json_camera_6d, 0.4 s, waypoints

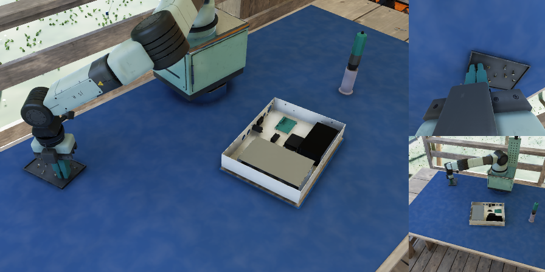R -381 97 1086, 0 74 68, -100 -4 5, 6. Camera 830, 0 -74 -68
{"arm": {"position": [-0.381, 0.097, 1.086], "rotation": [-0.063, 0.675, -0.735, -0.998, -0.041, 0.048], "gripper": 0.006}}

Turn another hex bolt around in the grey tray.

{"arm": {"position": [-0.381, 0.097, 1.085], "rotation": [0.678, 0.495, -0.543, -0.735, 0.459, -0.499], "gripper": 0.006}}
